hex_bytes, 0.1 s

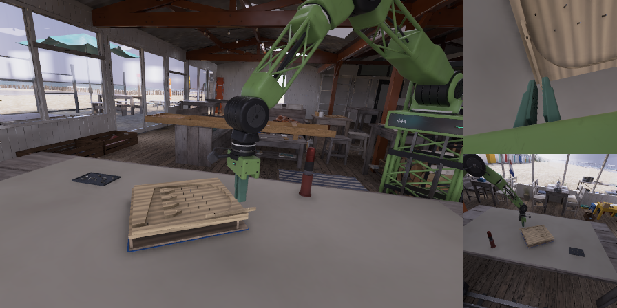R 39 295 581, 0 100 1, -36 -1 93, 11. Base. Camera 379, 1 26 96, 100 -5 0

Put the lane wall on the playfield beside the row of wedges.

800801827800800800E5C800800800
